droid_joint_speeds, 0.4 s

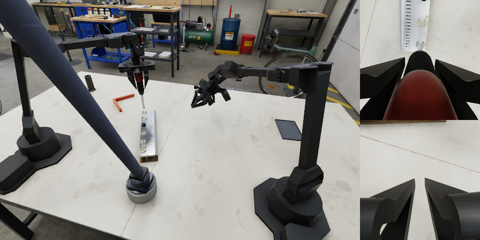R joints 38 19 91 33 57 92, 393 -94 119, -6 53 -85, 94 32 13, 11. L joints 45 17 74 2 88 68, 373 153 191, -1 -3 -100, -39 92 -2, 35. Camera -310 -211 571, 77 20 -60, 26 -97 1

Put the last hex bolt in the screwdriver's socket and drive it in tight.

[-0.38, -0.24, 0.29, -0.26, 0.04, -0.19, 0.83, 0.00, 0.00, 0.00, 0.00, 0.00, 0.00, 0.64]
